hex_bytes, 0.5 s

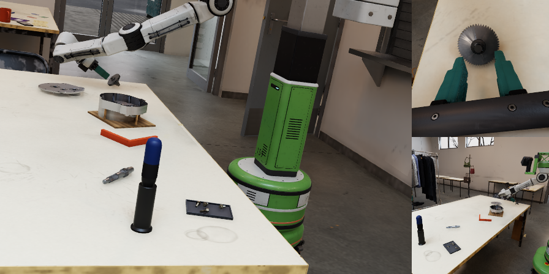R -377 502 2545, 74 55 38, 46 0 -89, 40. Base. Camera 553, 5 27 96, 99 -17 0

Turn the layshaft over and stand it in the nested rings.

87E7DE94F82469C7DEAEB800800800
